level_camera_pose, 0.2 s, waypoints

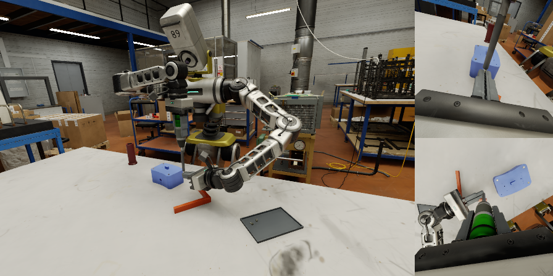R -104 169 672, -1 100 -1, -64 0 77, 35. L -96 335 664, -74 21 63, 65 0 76, 2. Base. Camera 406, -1 28 96, 100 5 0
R474542418499600499436500577035 L476584416426521563565500576002 B500500500

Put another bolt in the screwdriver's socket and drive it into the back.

R474542418499600499433500574024 L476584416426521563565500576000
